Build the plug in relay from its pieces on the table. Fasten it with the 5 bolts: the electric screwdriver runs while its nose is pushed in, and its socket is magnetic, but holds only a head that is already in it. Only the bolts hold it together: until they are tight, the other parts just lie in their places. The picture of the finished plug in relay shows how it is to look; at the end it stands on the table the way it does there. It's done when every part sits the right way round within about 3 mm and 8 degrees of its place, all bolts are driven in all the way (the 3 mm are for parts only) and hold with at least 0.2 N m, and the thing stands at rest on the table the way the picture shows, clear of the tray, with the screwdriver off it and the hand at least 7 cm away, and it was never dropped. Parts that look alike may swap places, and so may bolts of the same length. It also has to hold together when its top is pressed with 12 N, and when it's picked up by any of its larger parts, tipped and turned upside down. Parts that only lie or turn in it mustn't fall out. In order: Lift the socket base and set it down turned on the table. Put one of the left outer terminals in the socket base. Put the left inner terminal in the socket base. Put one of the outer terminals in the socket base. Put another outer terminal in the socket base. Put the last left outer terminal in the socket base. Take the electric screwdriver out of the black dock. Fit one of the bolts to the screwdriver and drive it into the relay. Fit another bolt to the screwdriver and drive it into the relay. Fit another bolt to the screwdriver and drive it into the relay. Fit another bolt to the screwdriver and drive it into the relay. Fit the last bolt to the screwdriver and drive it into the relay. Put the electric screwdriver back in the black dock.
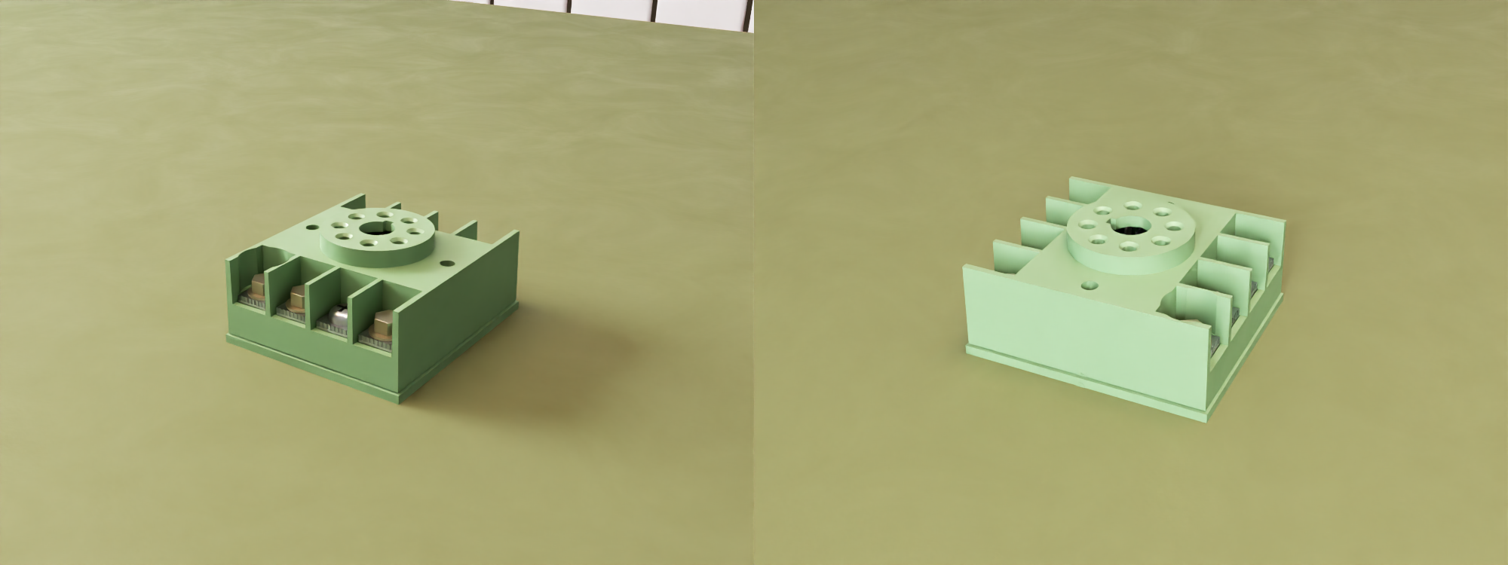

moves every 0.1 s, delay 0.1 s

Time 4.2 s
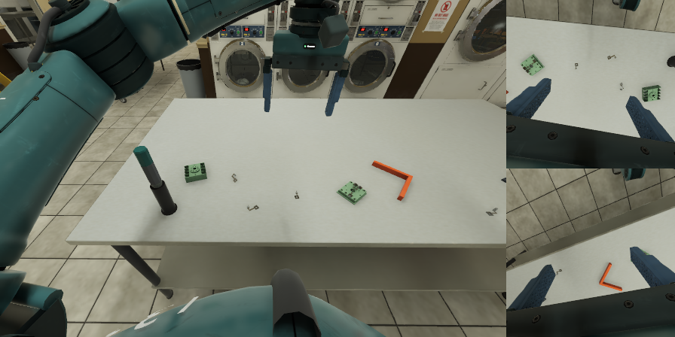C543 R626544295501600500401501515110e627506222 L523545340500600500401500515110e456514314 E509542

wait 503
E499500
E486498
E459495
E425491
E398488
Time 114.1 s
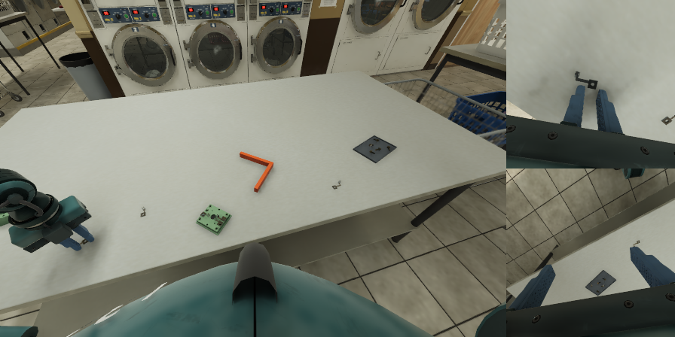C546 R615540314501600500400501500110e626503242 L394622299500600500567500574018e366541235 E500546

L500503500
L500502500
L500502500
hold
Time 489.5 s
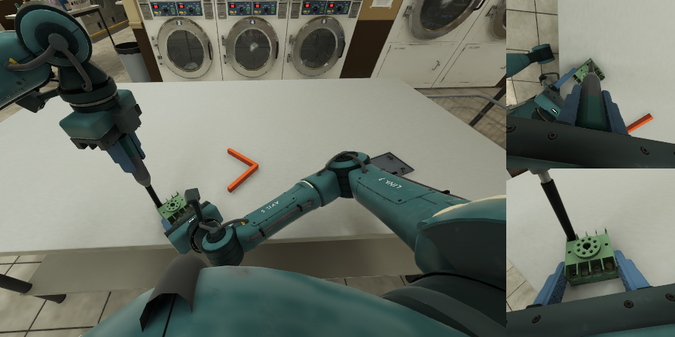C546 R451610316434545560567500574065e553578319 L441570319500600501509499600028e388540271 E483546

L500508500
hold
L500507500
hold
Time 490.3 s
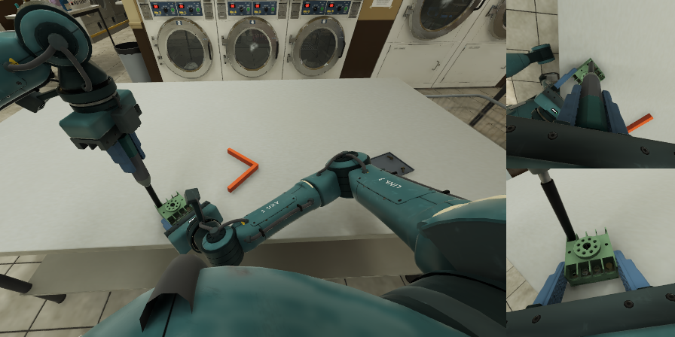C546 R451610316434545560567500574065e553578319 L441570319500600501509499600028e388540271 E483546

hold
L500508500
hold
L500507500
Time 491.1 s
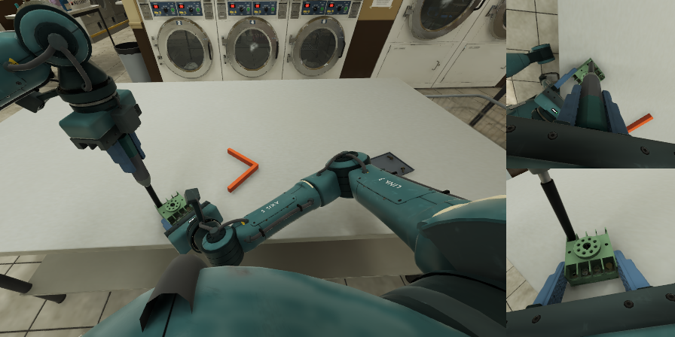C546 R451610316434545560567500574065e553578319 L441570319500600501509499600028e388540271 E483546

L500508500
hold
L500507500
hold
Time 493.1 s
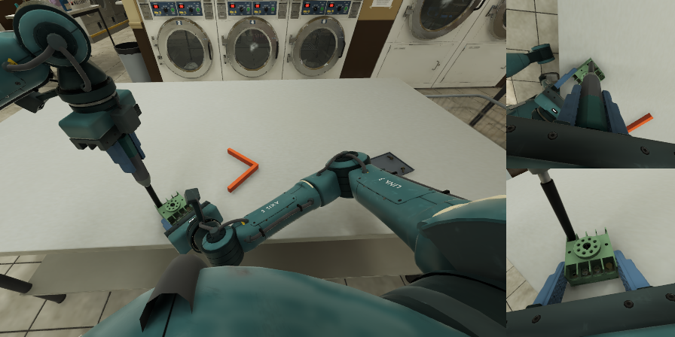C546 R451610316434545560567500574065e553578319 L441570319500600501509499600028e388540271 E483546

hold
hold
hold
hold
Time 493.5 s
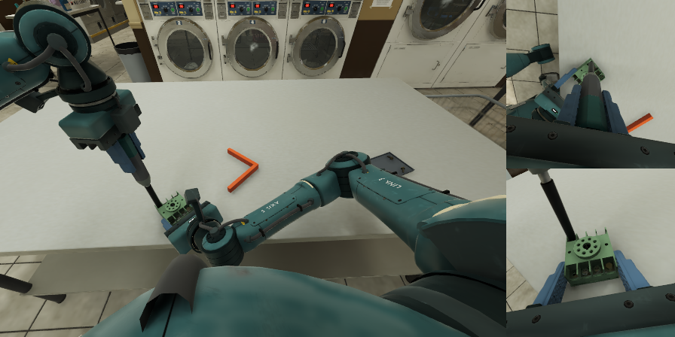C546 R451610316434545560567500574065e553578319 L441570319500600501509499600028e388540271 E483546

hold
L500505500
hold
L500506500
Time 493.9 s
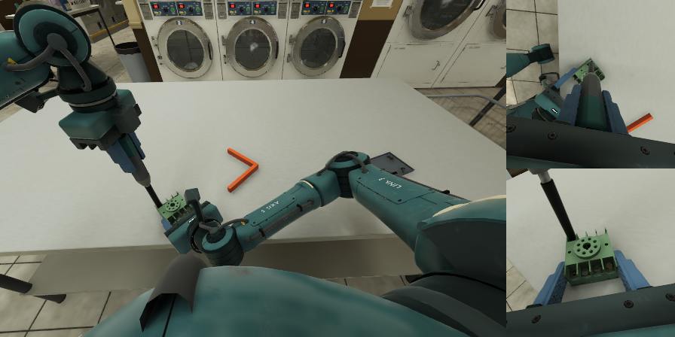C546 R451610315434545560567500574065e553578319 L441570319500600501509499600028e388540271 E483546

hold
hold
hold
hold
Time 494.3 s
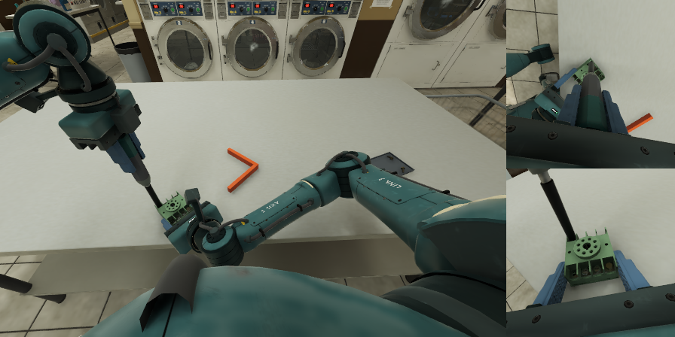C546 R451610316434545560567500574065e553578319 L441570319500600501509499600028e388540271 E483546

hold
hold
hold
hold
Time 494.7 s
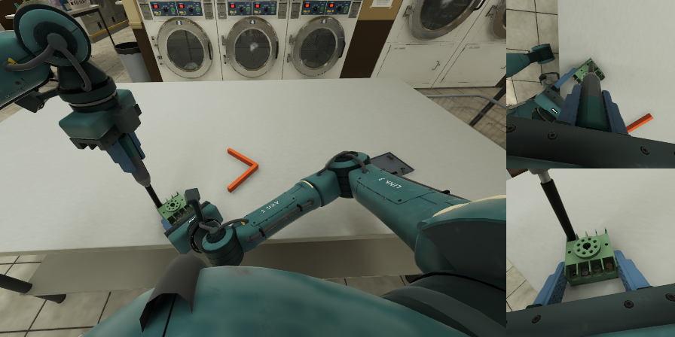C546 R451610315434545560567500574065e553578319 L441570319500600501509499600028e388540271 E483546

hold
hold
hold
hold
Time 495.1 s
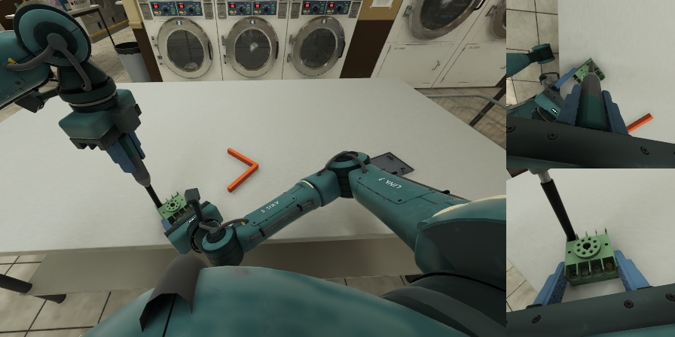C546 R451610315434545560567500574065e553578319 L441570319500600501509499600028e388540271 E483546

hold
hold
Le501507501
hold
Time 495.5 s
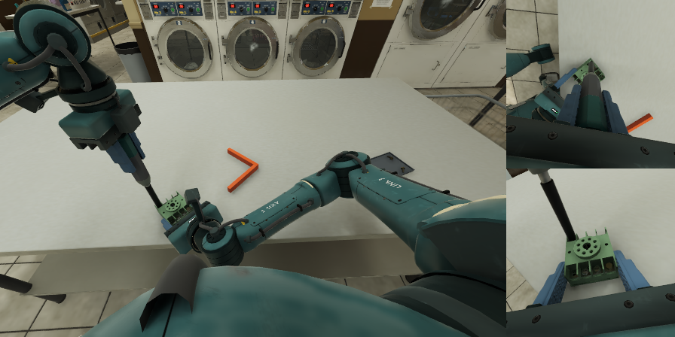C546 R451610316434545560567500574065e553578319 L441570319500600501509499600028e388540271 E483546

hold
hold
L500505500
hold
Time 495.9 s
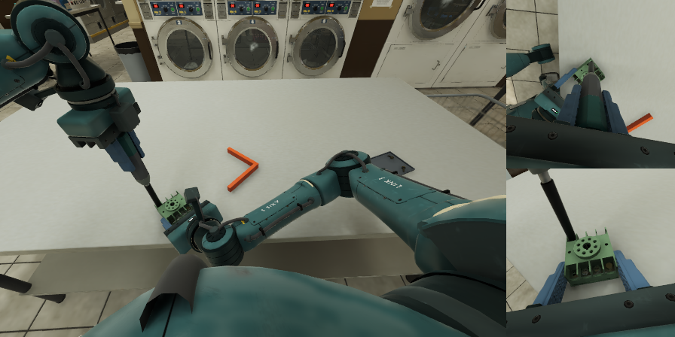C546 R451610316434545560567500574065e553577320 L441569319500600501509499600028e389540271 E483546

L500506500
hold
hold
hold
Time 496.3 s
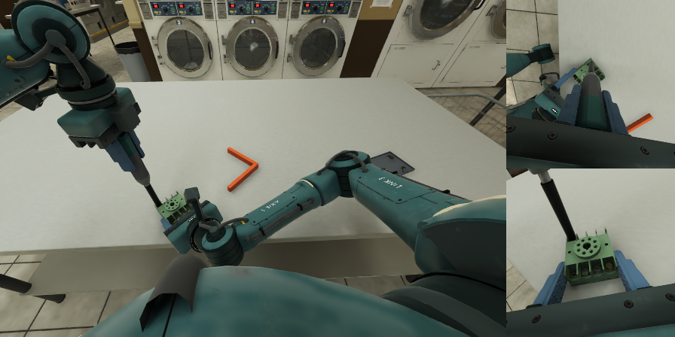C546 R451610315434545560567500574065e553577320 L441569319500600501509499600028e389540271 E483546

hold
hold
hold
hold
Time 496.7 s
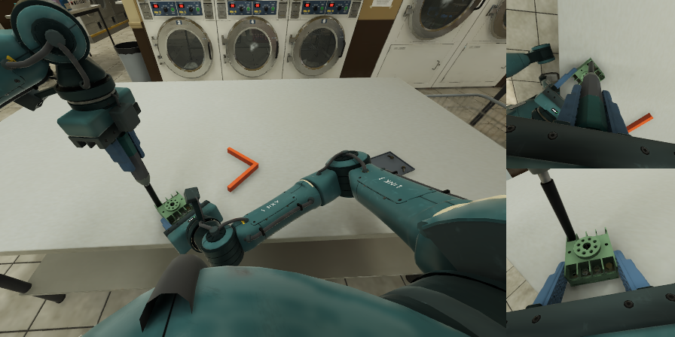C546 R451610316434545560567500574065e553577320 L441569319500600501509499600028e389540271 E483546

hold
hold
hold
hold
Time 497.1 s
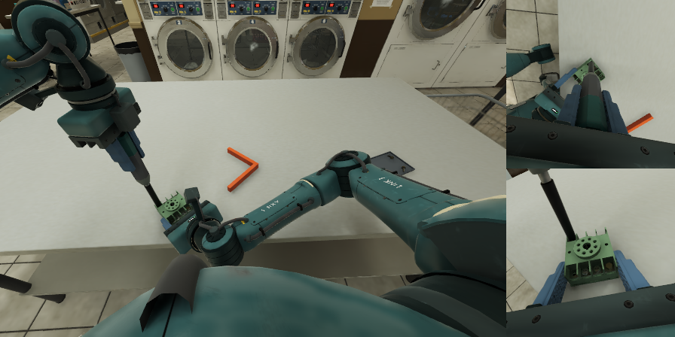C546 R451610315434545560567500574065e553577320 L441569319500600500509500600028e389540271 E483546

L500505500
hold
L500506500
hold
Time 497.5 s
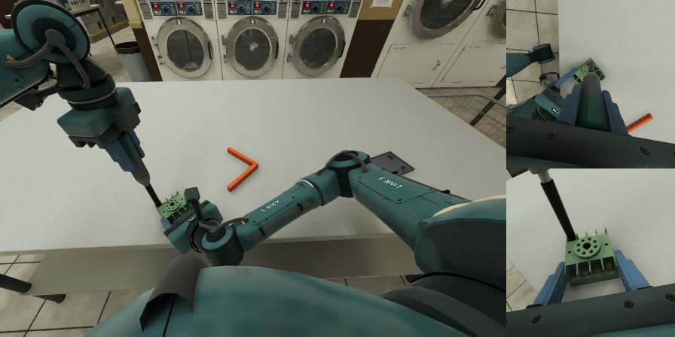C546 R451610315434545560567500574065e553577320 L441569319500600501509499600028e389540271 E483546

hold
hold
hold
hold
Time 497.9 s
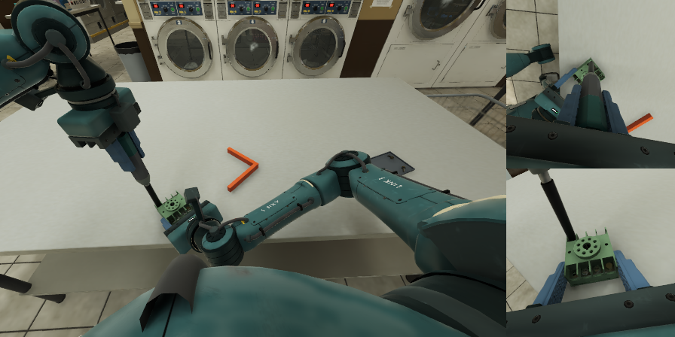C546 R451610315434545560567500574065e553577320 L441569319500600501509499600028e389540271 E483546

hold
hold
L500505500
hold
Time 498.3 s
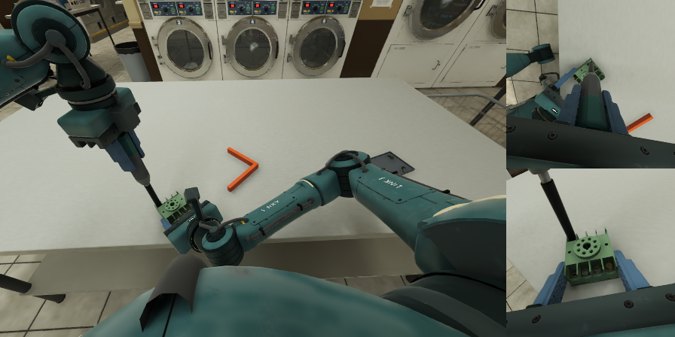C546 R451610316434545560567500574065e553577320 L441569319500600501509499600028e389540271 E483546

L500506500
hold
hold
hold
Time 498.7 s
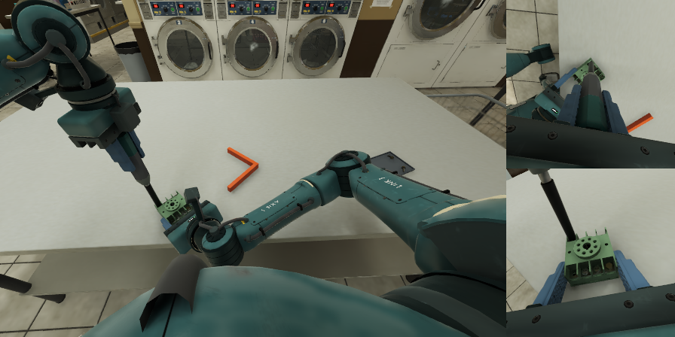C546 R451610316434545560567500574065e553577320 L441569319500600501509499600028e389540271 E483546

hold
hold
hold
hold
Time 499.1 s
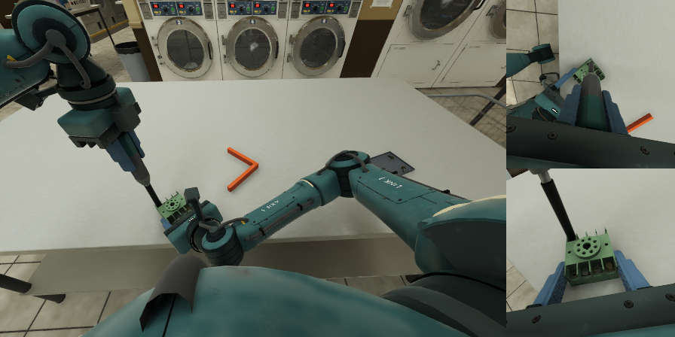C546 R451610315434545560567500574065e553577320 L441569319500600501509499600028e389540271 E483546

hold
hold
hold
hold
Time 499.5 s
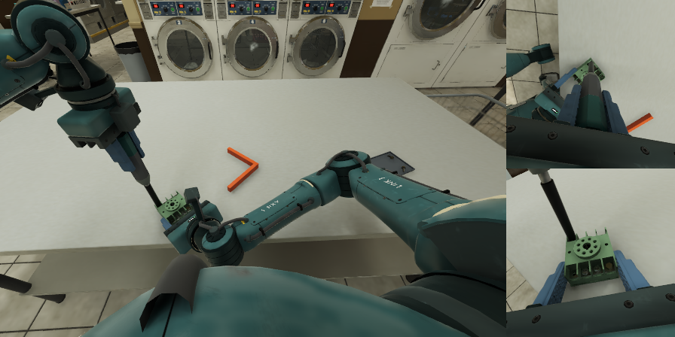C546 R451610316434545560567500574065e553577320 L441569319500600501509499600028e389540271 E483546

hold
hold
hold
hold
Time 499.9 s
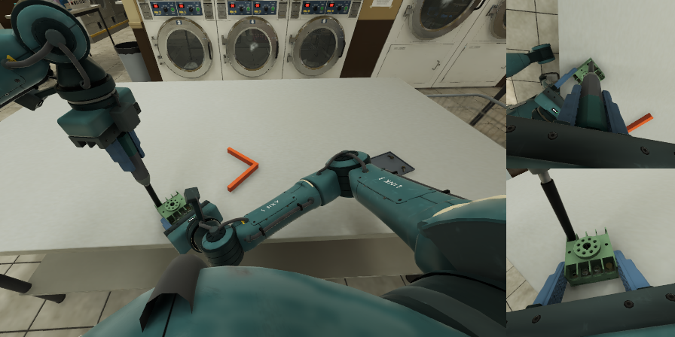C546 R451610315434545560567500574065e553577320 L441569319500600501509499600028e389540271 E483546

hold
hold
L500505500
hold
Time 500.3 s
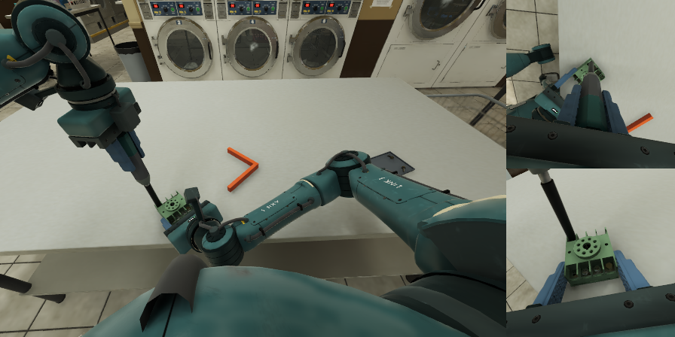C546 R451610315434545560567500574065e553577320 L441569319500600501509499600028e389540271 E483546

L500506500
hold
hold
hold
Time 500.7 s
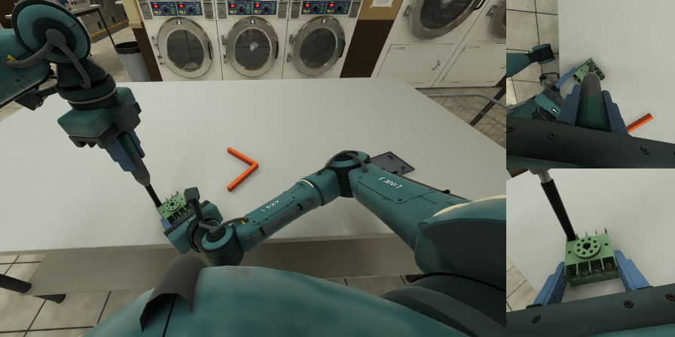C546 R451610315434545560567500574065e553577320 L441569319500600501509499600028e389540271 E483546

hold
hold
hold
hold
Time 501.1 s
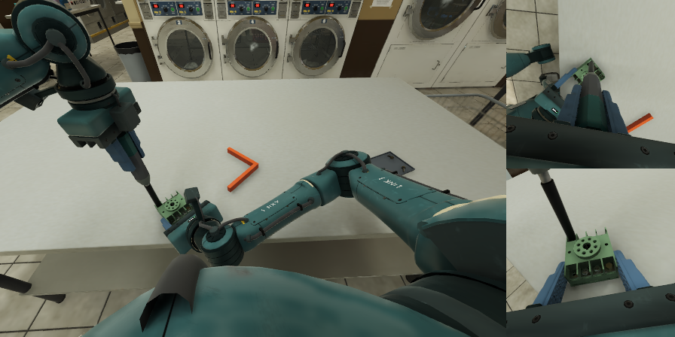C546 R451610315434545560567500574065e553577320 L441569319500600501509499600028e389540271 E483546

hold
hold
hold
hold
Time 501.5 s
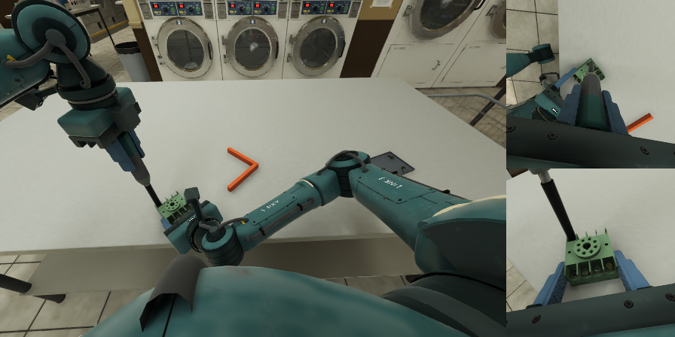C546 R451610316434545560567500574065e553577320 L441569319500600501509499600028e389540271 E483546

hold
hold
hold
L499505500
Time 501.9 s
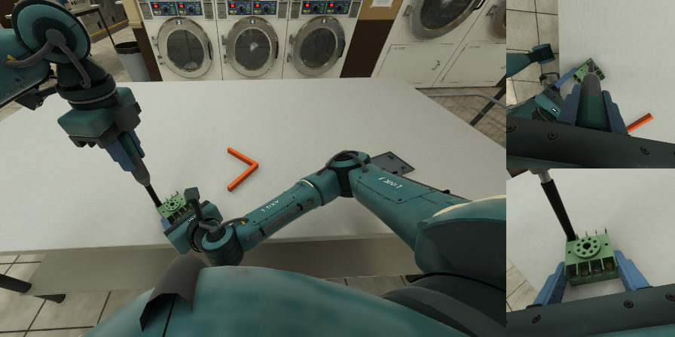C546 R451610315434545560567500574065e553577320 L441569319500600501509499600028e389540271 E483546

hold
hold
hold
hold
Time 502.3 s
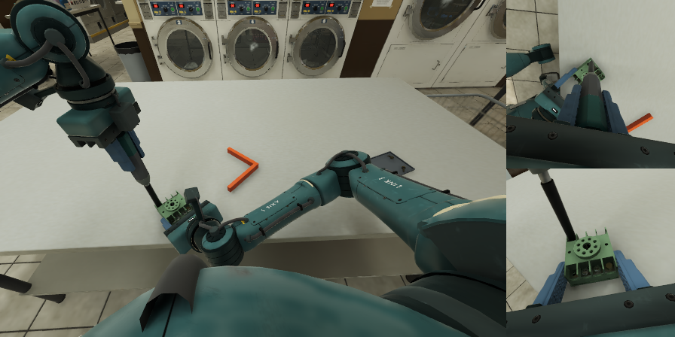C546 R451610315434545560567500574065e553577320 L441569319500600501509499600028e389540271 E483546

hold
hold
L500506500
hold
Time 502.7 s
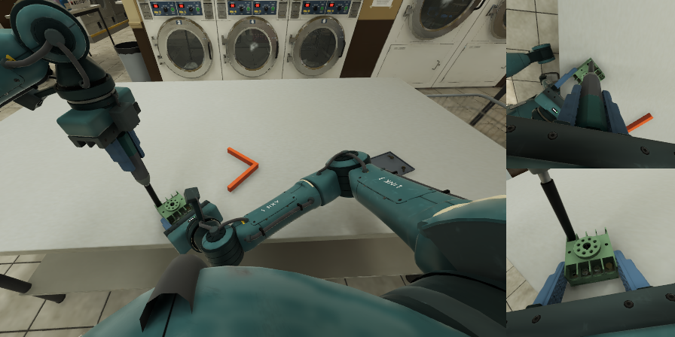C546 R451610315434545560567500574065e553577320 L441569319500600500509499600028e389540271 E483546

hold
hold
hold
hold
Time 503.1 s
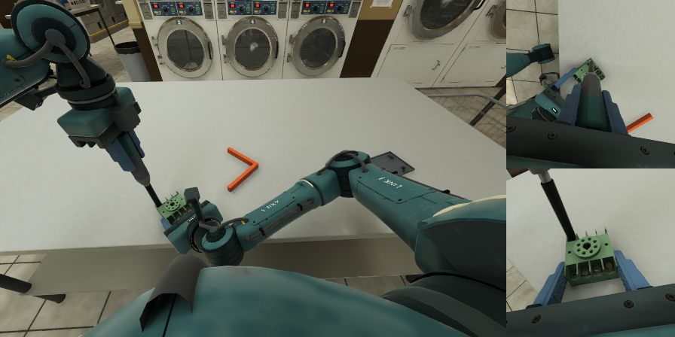C546 R451610315434545560567500574065e553577320 L441569319500600501509499600028e389540271 E483546

hold
hold
L500505500
hold
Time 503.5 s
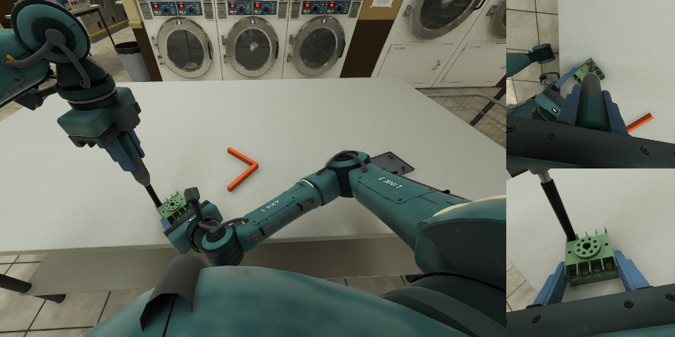C546 R451610315434545560567500574065e553577320 L441569319500600501509499600027e389540271 E483546

L500506500
hold
hold
hold
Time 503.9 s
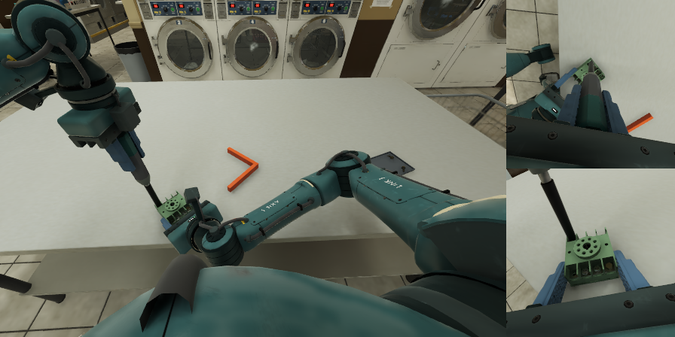C546 R451610315434545560567500574065e553577320 L441569319500600501509499600028e389540271 E483546

hold
L499505500
hold
L499506500
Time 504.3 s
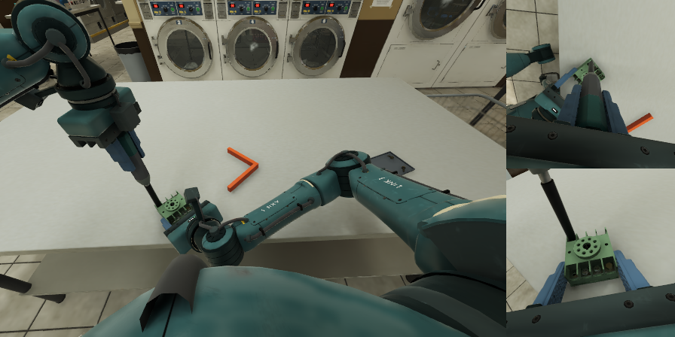C546 R451610315434545560567500574065e553577320 L441569319500600500509500600028e389540271 E483546

L500506500
hold
hold
hold
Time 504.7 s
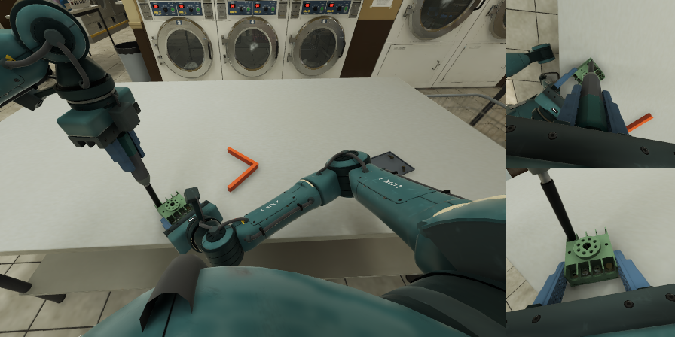C546 R451610316434545560567500574065e553577320 L441569319500600501509499600028e389540271 E483546

hold
hold
hold
hold
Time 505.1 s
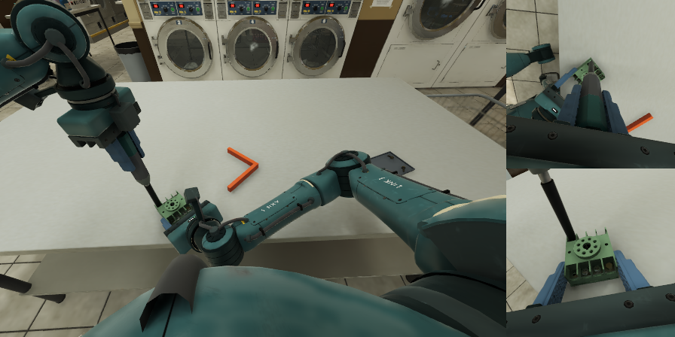C546 R451610315434545560567500574065e553577320 L441569319500600501509499600028e389540271 E483546

hold
hold
hold
hold
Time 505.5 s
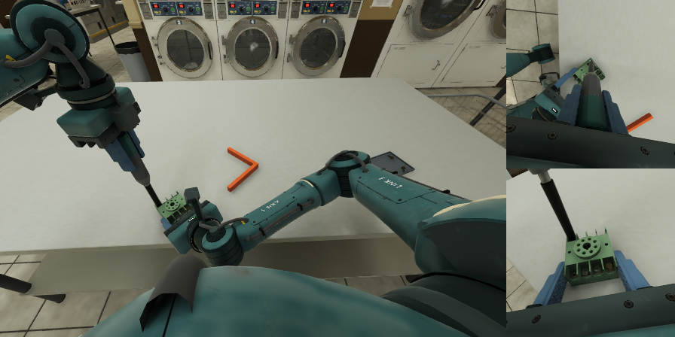C546 R451610316434545560567500574065e553577320 L441569319500600501509499600028e389540271 E483546

hold
hold
hold
hold
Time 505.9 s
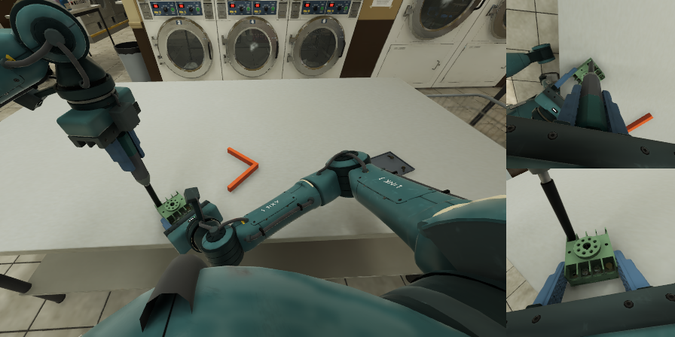C546 R451610316434545560567500574065e553577320 L441569319500600501509499600028e389540271 E483546

hold
hold
hold
hold
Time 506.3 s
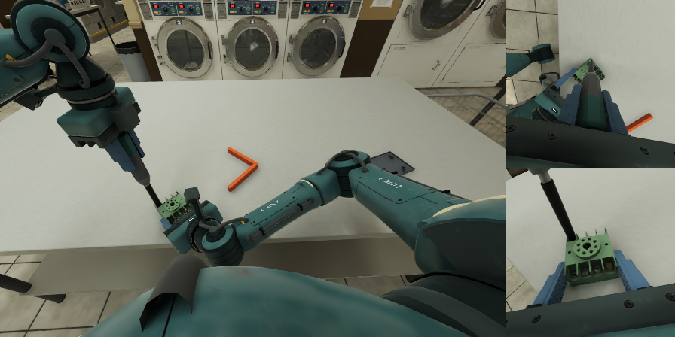C546 R451610315434545560567500574065e553577320 L441569319500600501509499600028e389540271 E483546

hold
hold
hold
hold
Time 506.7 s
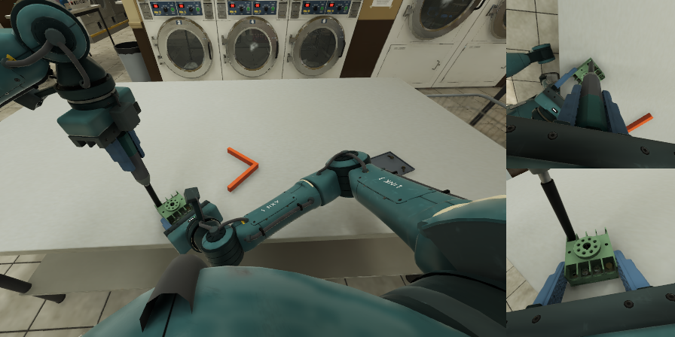C546 R451610315434545560567500574065e553577320 L441569319500600501509499600028e389540271 E483546

hold
hold
hold
hold
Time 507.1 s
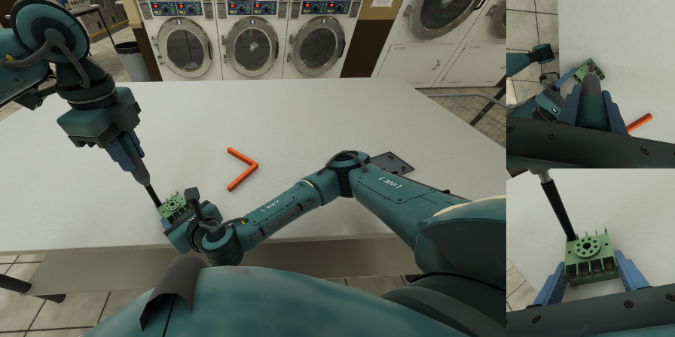C546 R451610316434545560567500574065e553577320 L441569319500600501509499600028e389540271 E483546

hold
hold
hold
hold
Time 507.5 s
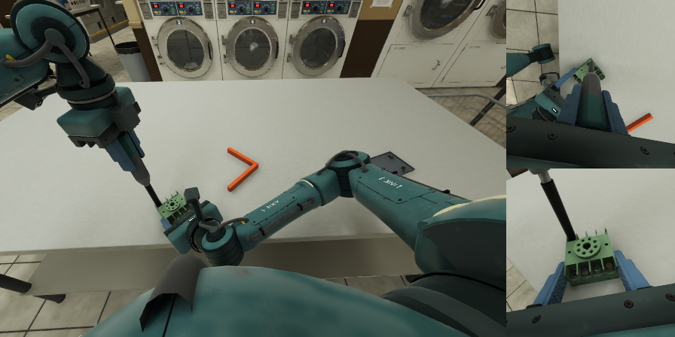C546 R451610316434545560567500574065e553577320 L441569319500600501509499600028e389540271 E483546

hold
hold
hold
L499505500
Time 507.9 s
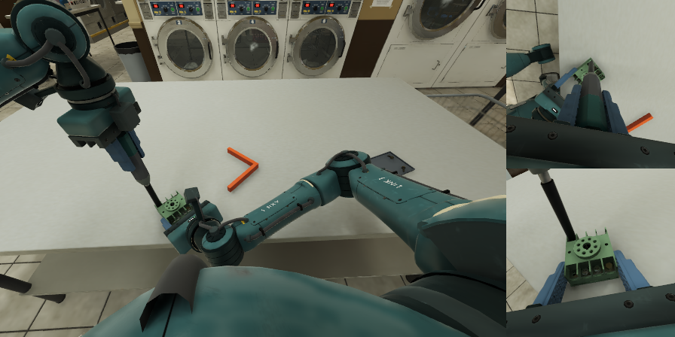C546 R451610315434545560567500574065e553577320 L441569319500600501509499600028e389540271 E483546

hold
L500506500
hold
hold
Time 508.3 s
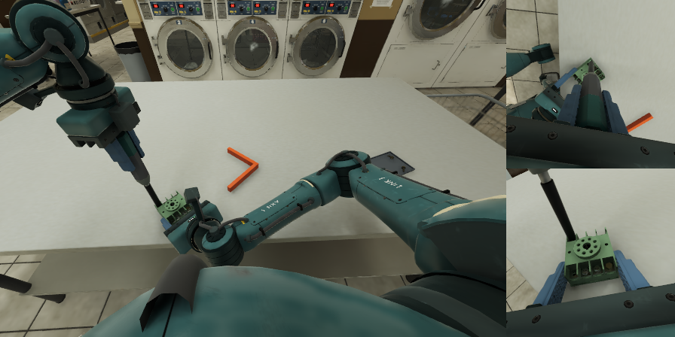C546 R451610315434545560567500574065e553577320 L441569319500600501509499600028e389540271 E483546

hold
hold
hold
hold
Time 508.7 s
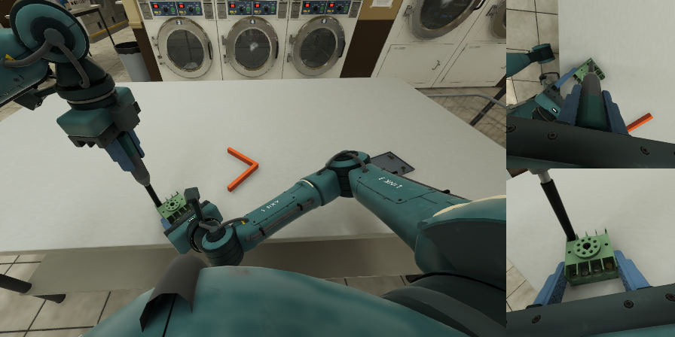C546 R451610316434545560567500574065e553577320 L441569319500600501509499600028e389540271 E483546

hold
hold
hold
hold
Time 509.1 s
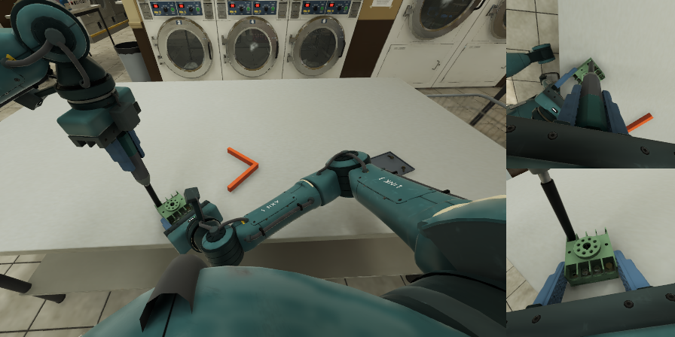C546 R451610315434545560567500574065e553577320 L441568319500600501509499600028e389540271 E483546

hold
hold
hold
hold
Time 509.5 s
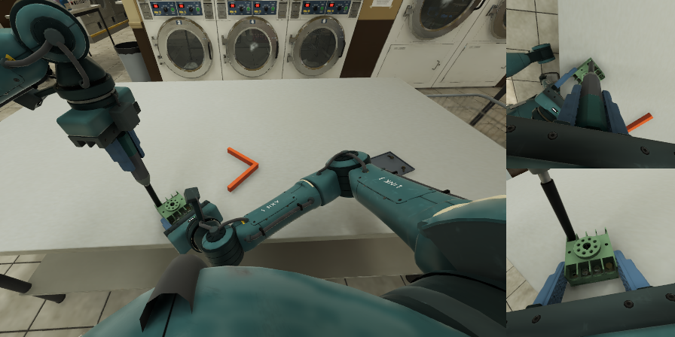C546 R451610315434545560567500574065e553577320 L441568319500600501509499600028e389540271 E483546

hold
hold
hold
hold
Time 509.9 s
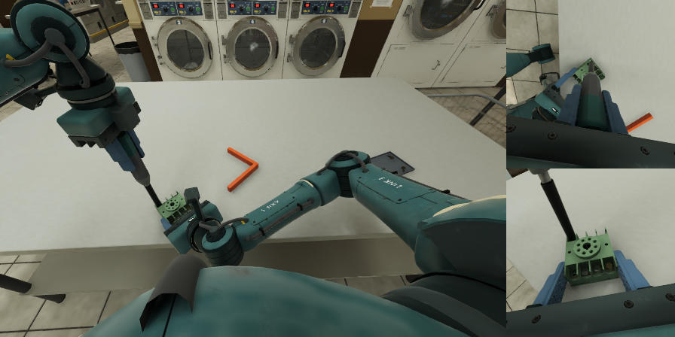C546 R451610315434545560567500574065e553577320 L441568319500600501509499600028e389540271 E483546

hold
hold
hold
hold
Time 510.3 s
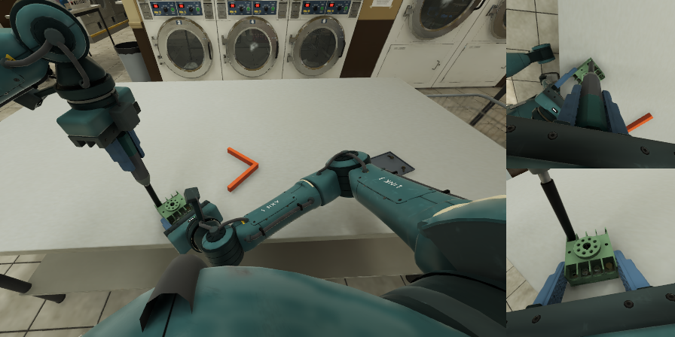C546 R451610315434545560567500574065e553577320 L441568319500600501509499600028e389540271 E483546

hold
hold
hold
hold
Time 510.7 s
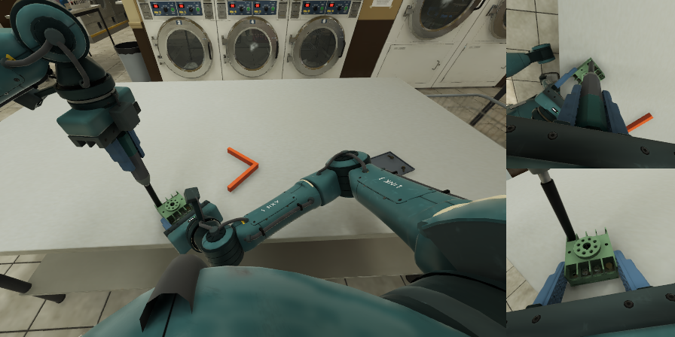C546 R451610316434545560567500574065e553577320 L441568319500600501509499600028e389540271 E483546

hold
hold
hold
hold
